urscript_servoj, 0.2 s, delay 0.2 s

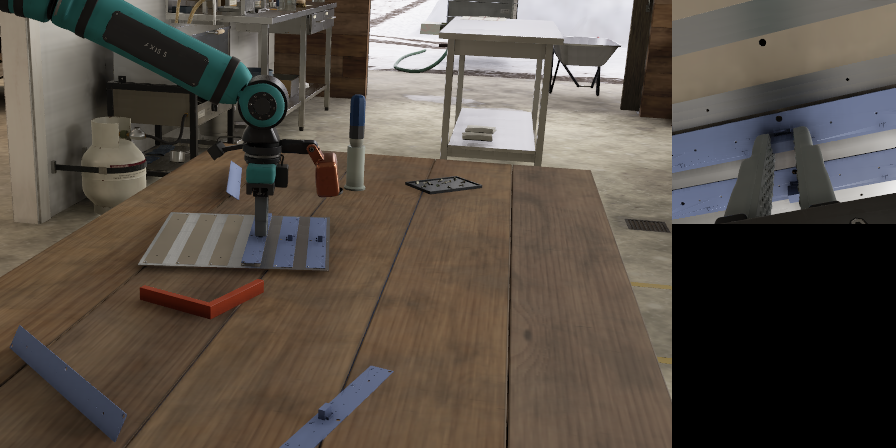R joints 1 11 105 0 64 1, 733 -8 31, -1 0 -100, 3 100 0, 17. Base. Camera 793 -1556 502, 5 96 -29, 100 -4 3
servoj([0.0112, 0.1901, 1.8299, -0.0021, 1.1197, 0.0195])
rq_move(217)
set_base([0.000, 0.000, 0.0000])

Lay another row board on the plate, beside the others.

servoj([0.0115, 0.1908, 1.8377, -0.0020, 1.1112, 0.0192])
rq_move(255)
